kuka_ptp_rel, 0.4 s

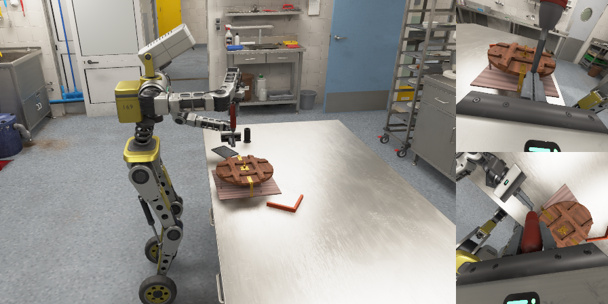R joints 90 5 -79 82 88 -100 16, 436 40 294, 0 0 -100, 87 -50 0, 31. L joints 20 23 -28 72 -64 72 -96, 435 50 114, 1 -99 -11, -100 -1 0, 1. Torso joints 456. Base. Camera 214 -1779 926, 10 90 -42, 99 -11 -1

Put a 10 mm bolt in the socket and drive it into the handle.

R: GRIP(0.0)
L: PTP_REL {A1 0.01, A2 -0.25, A3 0.13, A4 -0.55, A5 0.24, A6 0.28, A7 -0.49}
L: GRIP(14.1)
